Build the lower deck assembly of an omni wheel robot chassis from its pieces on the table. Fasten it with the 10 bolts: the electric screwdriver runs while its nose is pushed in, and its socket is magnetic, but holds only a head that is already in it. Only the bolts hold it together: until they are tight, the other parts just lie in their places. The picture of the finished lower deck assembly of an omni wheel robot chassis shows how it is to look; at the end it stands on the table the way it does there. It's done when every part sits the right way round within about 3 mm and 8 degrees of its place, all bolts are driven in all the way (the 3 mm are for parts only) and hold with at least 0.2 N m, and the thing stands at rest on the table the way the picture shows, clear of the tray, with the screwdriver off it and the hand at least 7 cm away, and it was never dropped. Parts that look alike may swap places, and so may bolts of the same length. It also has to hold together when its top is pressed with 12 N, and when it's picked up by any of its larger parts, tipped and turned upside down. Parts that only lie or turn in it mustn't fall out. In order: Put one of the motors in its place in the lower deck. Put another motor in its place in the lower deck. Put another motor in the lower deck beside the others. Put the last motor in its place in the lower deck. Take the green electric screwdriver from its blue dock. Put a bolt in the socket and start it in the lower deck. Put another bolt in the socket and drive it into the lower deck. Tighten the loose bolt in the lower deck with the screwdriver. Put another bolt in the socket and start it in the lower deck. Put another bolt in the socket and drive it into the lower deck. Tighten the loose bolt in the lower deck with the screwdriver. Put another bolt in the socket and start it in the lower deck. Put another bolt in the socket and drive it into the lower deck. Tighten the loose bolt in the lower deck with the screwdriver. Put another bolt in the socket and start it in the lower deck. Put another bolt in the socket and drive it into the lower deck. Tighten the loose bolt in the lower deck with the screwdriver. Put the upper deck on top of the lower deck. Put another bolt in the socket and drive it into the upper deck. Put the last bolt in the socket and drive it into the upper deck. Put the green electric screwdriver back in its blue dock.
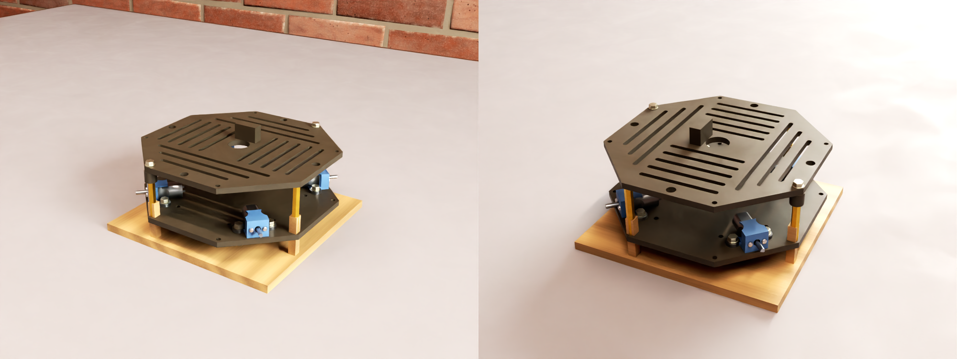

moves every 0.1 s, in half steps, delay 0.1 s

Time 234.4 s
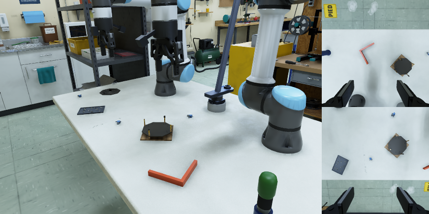C522 R439544514499600500555500417085 L502546437500600500445500583085

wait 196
R500504500500500500460
R498516503500500500460
R497532508500502500460
R496554509500502500486
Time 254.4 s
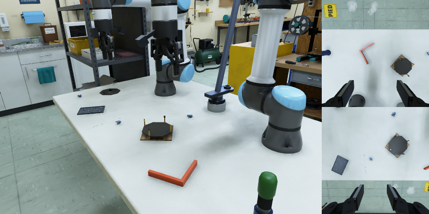C522 R439548515499600500555500416045 L502546437500600500445500583085

R494572513500502500500
R494584515
R496588517499502502500
R494592515499504502500
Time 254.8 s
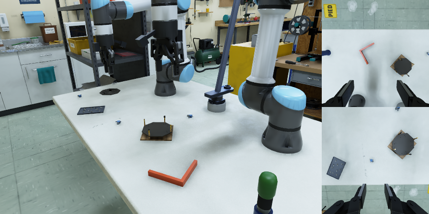C522 R437566518499600500553500416040 L502546437500600500445500583085

R493592514
R494590513500504500500
R493592514
R494590515499502502500
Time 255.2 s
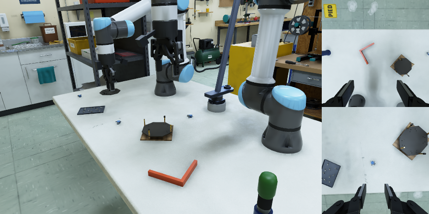C522 R436586521500600500551500414040 L502546437500600500445500583085

R494588515499504502500
R493584514
R494572513499502502500
R496552509
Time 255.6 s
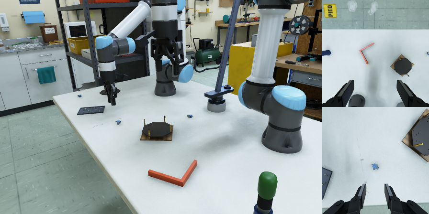C522 R434605524500600500549500413040 L502546437500600500445500583085

R497532505
hold
R500502500
hold
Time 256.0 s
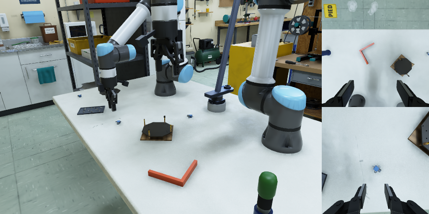C522 R434609525499600500549500413040 L502546437500600500445500583085

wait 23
R500500500500500500488
R502504501500492500500
R504510505500478500500
R507518507500462500500
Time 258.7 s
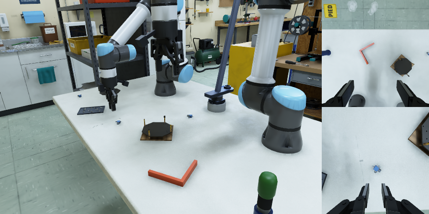C522 R434609525499600500553500415028 L502546437500600500445500583085

R510522510500448500500
R512524511500440500500
R514526512500436500500
R514526512500438500500
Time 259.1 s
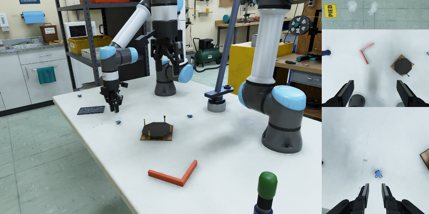C522 R437614527499600500583501444028 L502546437500600500445500583085

R514526512500438500500
R510522510500444500500
R509516508500460500500
R504510505500476500500
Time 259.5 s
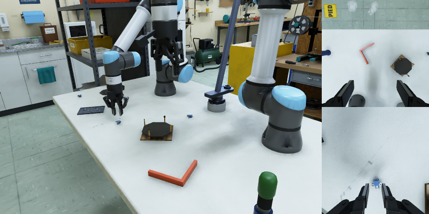C522 R439619530499600500599501484028 L502546437500600500445500583085

R502504501500490500500
hold
hold
hold
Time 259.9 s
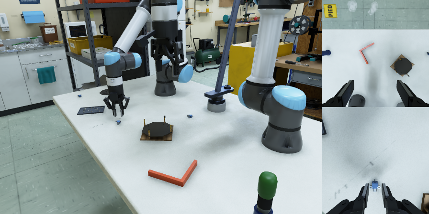C522 R440620530499600500600501491028 L502546437500600500445500583085

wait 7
R500500500500500500503
R500508500500500500503
R500518500500500500494
R500524500
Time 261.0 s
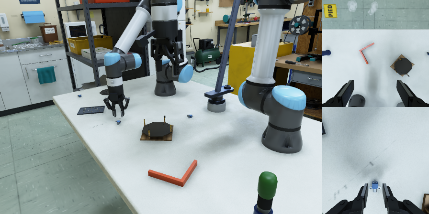C522 R440622530499600500600501491024 L502546437500600500445500583085

R500528500
R499526502
R499522502
R500512500
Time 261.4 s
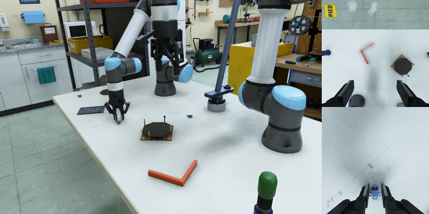C522 R439628530499600500600501491026 L502546437500600500445500583085

R500506500
hold
R500500500500502500474
hold
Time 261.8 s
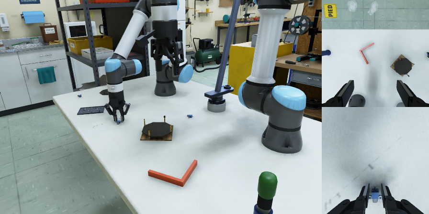C522 R439628530499600500600501491020 L502546437500600500445500583085

hold
hold
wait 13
R500496500 L498502503502500501460
R500482500 L495506514507498505460
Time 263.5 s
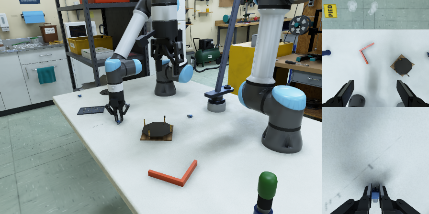C522 R439628530499600500600501491014 L502546437500600500445500583085

R501464498500500497500 L489514529513494509460
R505444496499506484500 L483522549521488515475
R507432493497514469500 L476530566528484522500
R514426490493518454500 L470536579534482528500
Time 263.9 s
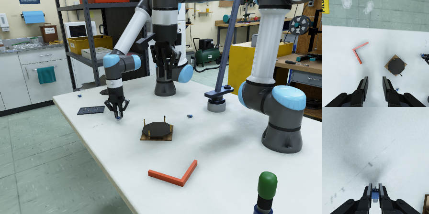C522 R440619530507600499599493487014 L499550445491599512440485579026

R515424489490522444500 L467538586536480532500
R516422487486524439500 L464538590538480533500
R515424486483524440500 L464538590535480537500
R515424486481524440500 L464540590534480538500
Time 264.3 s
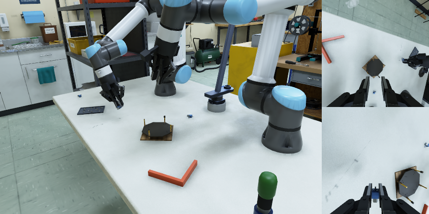C522 R444601527547587484582450473014 L490560467463586535437449559026

R516426484478522441500 L466538588531480539500
R516436484476520444500 L466538584530482538500
R517444483476518447500 L467538579530482538500
R520456482475514448500 L464536573527486538500
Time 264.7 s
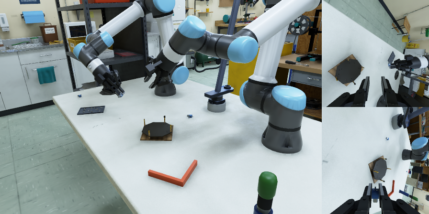C522 R448588524570562465555421473014 L483567483440567544446426539026

R523468482474510450500 L462536566525490537500
R529482479471508448500 L456538557525494537500
R534492475467504446500 L448538547524498536500
R538502473467502443500 L453534536518500530500
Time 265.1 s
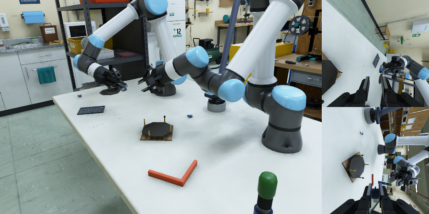C522 R454581520583524451521403488014 L474575496422541547465409521026

R540508474467500443500 L464528524514500522500
R532510478471500451500 L479516512510502514500
R521508483479500464500
R511506491486500478500
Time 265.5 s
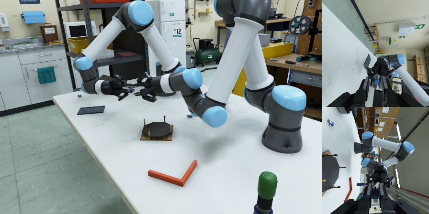C522 R463582514584480450483402511014 L468580500418527550477404514026

R505504496 L500500500
R501504498498500496500 L499500502
R500502500
hold
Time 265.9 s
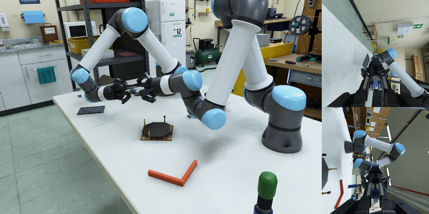C522 R463583514583474450478403514014 L468580501418526551478403514026

L500500500
hold
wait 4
L500500500500500500497
L496502502
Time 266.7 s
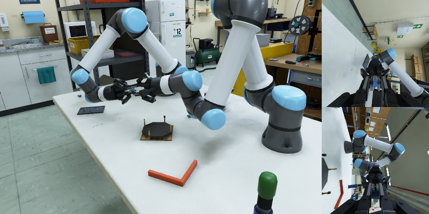C522 R463583514583474450478403514014 L468580501418526551478403514022

L492504509
L486504512
L484506513
L482506512
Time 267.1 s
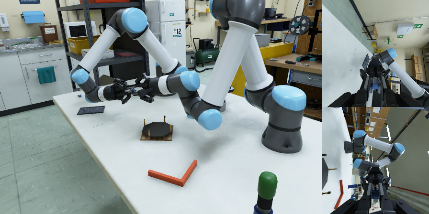C522 R463583514583474450478403514014 L465581503418526551478403514023

L484504509
L490504508
hold
hold
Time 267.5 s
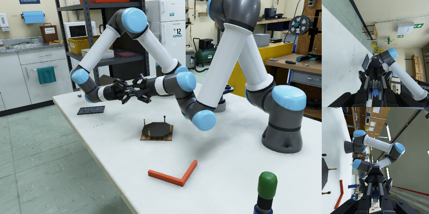C522 R463583514583474450478403514014 L462581504418526551478403514023

L501500498500500500477
hold
hold
hold
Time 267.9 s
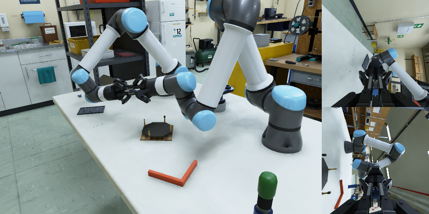C522 R463583514583474450478403514014 L463581504418526551478403514010

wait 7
R501500498500500500515
R501500498500500500514
hold
hold
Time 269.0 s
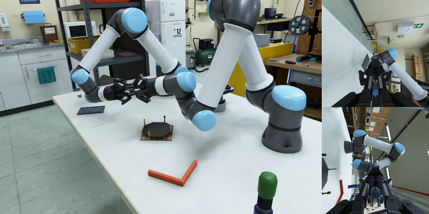C522 R463583514583474450478403514028 L463581504418526551478403514010

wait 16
R498500503 L503498500
R486504510 L512494494
R471508517502500501500 L523492484498500499500
R455512527506500509500 L537486472496500492500
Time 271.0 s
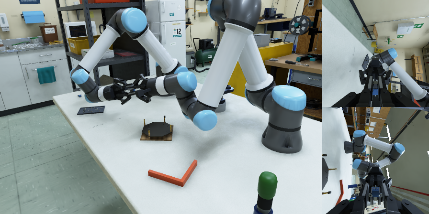C522 R461583515583474450478403514028 L464581503418526551478403514010

R447510534511500520500 L543482466490500483500
R449504531520500534500 L539484471481500467500
R455498527528498547500 L536488476473498455500
R457492526533500554500 L538494480468500448500
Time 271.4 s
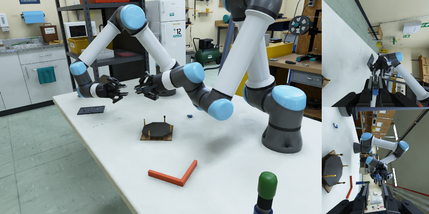C522 R450585522586495449496400503028 L473577497424543548463410522010

R457492526536500557500 L542500485466502447500
R455494527535500558500 L543512494463506448500
R453496526535502558500 L543526501463510448500
R452496527535502558500 L544544511464516450500
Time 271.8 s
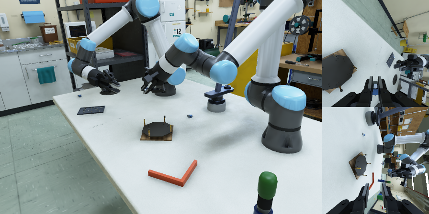C522 R440584528578542454536409478028 L481580494448578535435438544010

R455498527535500558500 L542558520464522453500
R453502528535500558500 L542572524465524456500
R453506528535500558500 L541580526465526459500
R453510528535500558500 L534586524468524466500
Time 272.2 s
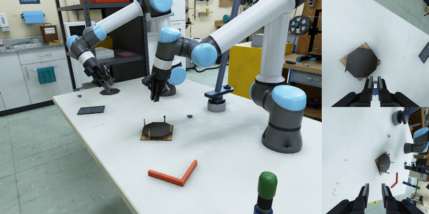C522 R429585535551580469568440458028 L491593498483597517430476567010

R452514530533500557500 L528586519472518473500
R449514535533502554500 L520584514483510486500
R446514543532506552512 L512580511493504495500
R443514558524514539500 L505560506
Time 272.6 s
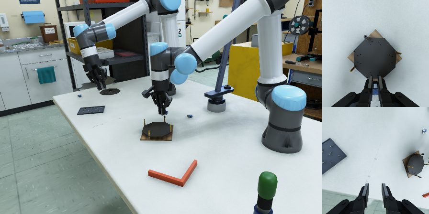C522 R416587543510599493583488446039 L497614502501600501436500577010

R440516573516522523500 L503538502500500500500
R438516581509528511500 L502518501
R440514583504530505500
R442514584502530501500
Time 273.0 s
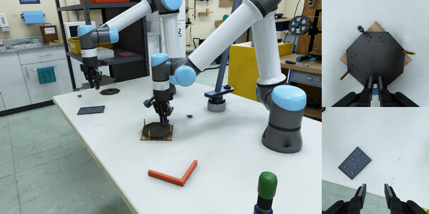C522 R404590558500600500574500432040 L497620503501600501436500577010

R442514584502530501500
R442514587502530501500
R443512585502530501500
R442512584502530501500
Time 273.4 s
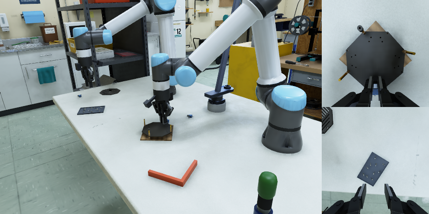C522 R391593577499600500556500417040 L497619503501600501436500577010

R441512581502530501500
R442514584502530501500
R445512583500530500500
R442512584500530500500
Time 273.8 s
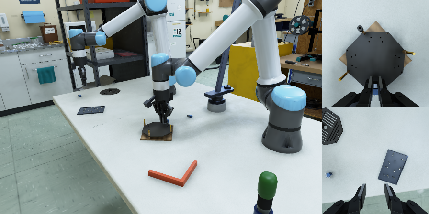C522 R378596595499600500535500407040 L497619503501600501436500577010

R442514584503530500500
R442512584502530501500
R443512582502530501500
R442512584502530501500
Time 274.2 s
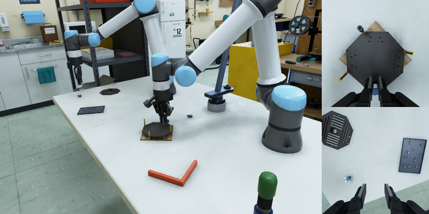C522 R365598614500600500513500401040 L497619503501600501436500577010

R442514584502530501500
R445512579500528500500
R447514576500528500500
R459518559502522501500
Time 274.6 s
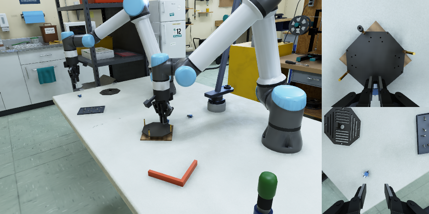C522 R353601632500600500490500400040 L497619503501600501436500577010

R473526539502514501500
R486530520
R497532505502502501500
R500520500
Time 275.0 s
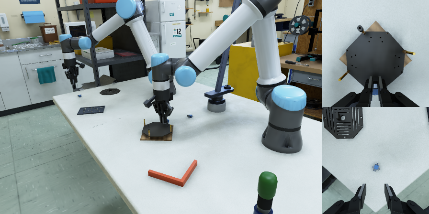C522 R348607640500600501481501402040 L497619503501600501436500577010

R501506498
R501498498499500502500
hold
hold
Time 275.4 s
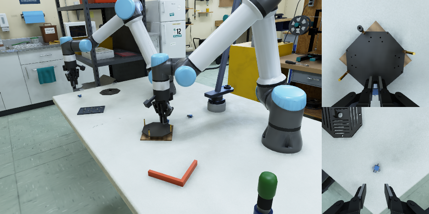C522 R348609640499600501480501402040 L497619503501600501436500577010

hold
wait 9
L500504500501502498500
L502508501
L503508500
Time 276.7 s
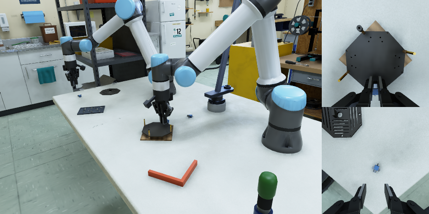C522 R348609640499600501481500402040 L497620503502600501437500578010

L502506501
L500504500
L500504500
L500506500
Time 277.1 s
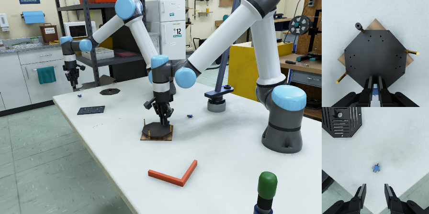C522 R348609640499600501481500402040 L497621503502600501437500578010

L500506500501500498500
L500504500
L500504500
L500506500
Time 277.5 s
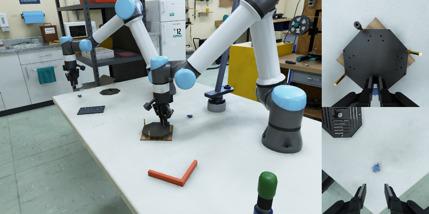C522 R348609640499600501481500402040 L497623503503600502437500578010

L500506500
L500500500
hold
hold
hold
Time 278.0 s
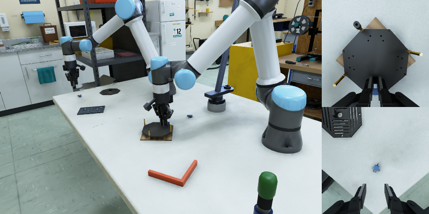C522 R348609640499600501481500402040 L497623503503600502437500578010

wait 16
L500500500500500500514
L500500500500500500509
hold
hold
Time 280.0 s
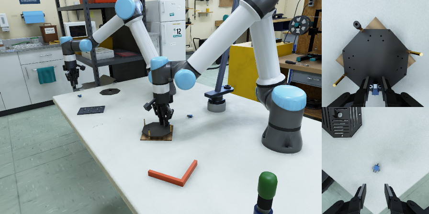C522 R348609640499600501481500402040 L497623503503600502437500578019

hold
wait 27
R503502500500502500488 L500494500
R507508497500508500500 L500484500
R512516494500516500500 L500468500
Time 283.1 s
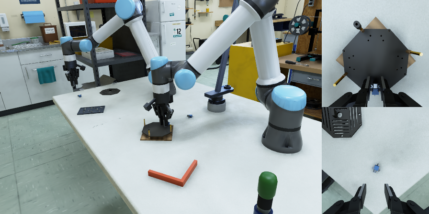C522 R348609640499600501479500402027 L497622503503600502437500578019

R518528491500528500500 L502452501
R525536488500534500500 L500446503
R528538488500536500500 L499454502500500500500
R524532490500534500500 L500470500
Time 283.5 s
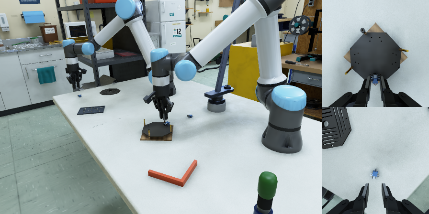C522 R353617637499600501455500411028 L497611503502600502437500578019

R518524491500524500500
R512516494500514500500
hold
R502502501500502500500
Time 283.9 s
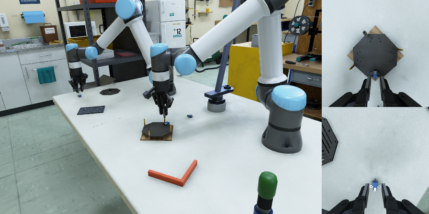C522 R356620636499600501444500417028 L497609503502600502437500578019

R500500500
hold
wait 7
R500502500500500500503
R500510500
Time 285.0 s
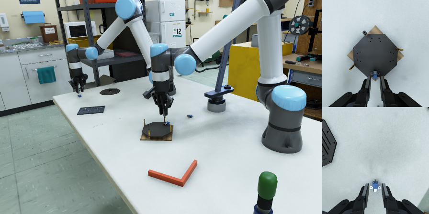C522 R356620636499600501444500417028 L497609503502600502437500578019

R500520500
R500526500500500500495
R500528500
R500524500
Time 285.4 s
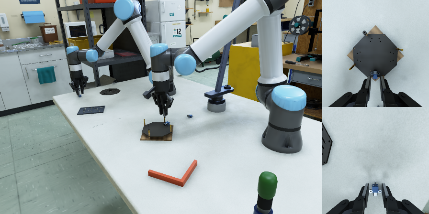C522 R356626636500600501444500417026 L497609503502600502437500578019

R500518500
R500510500
hold
R500500500
